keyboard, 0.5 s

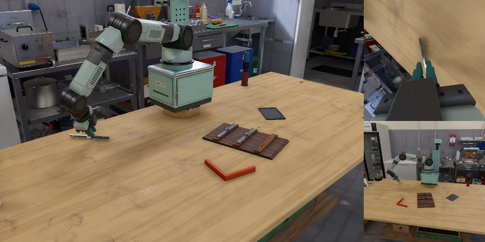R -373 600 1276, 7 82 57, -11 57 -81, 13. Camera 647, 0 40 92, 100 0 0

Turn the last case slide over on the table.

> d5 f21 w18 l1
